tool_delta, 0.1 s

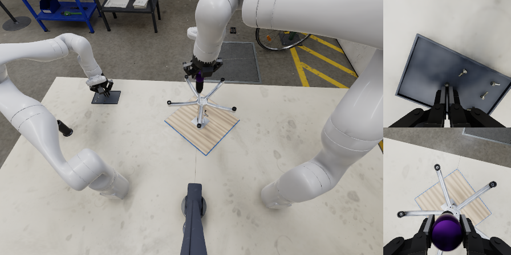R 32 472 512, -8 93 36, 98 1 20, 36. L -488 782 692, 0 100 0, -91 0 -42, 2. Camera 1570, 0 86 51, 100 0 0

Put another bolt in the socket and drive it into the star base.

R496501506500498500490 L502499499501500499498
